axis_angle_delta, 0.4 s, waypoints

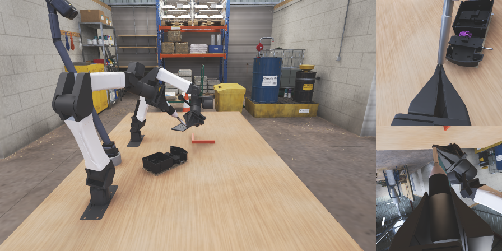R 266 16 260, 76 51 -41, -56 83 0, 36. L 368 85 157, -10 -80 -60, -73 47 -50, 1. Camera 368 -1014 498, 0 96 -30, 100 -1 -1

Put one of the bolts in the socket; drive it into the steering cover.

right position: 0.0 -0.2 0.0; rotation: 0.65 0.41 -0.64 13.3; gripper: 2.6
left rotation: -0.23 -0.97 -0.03 0.1; gripper: 0.0
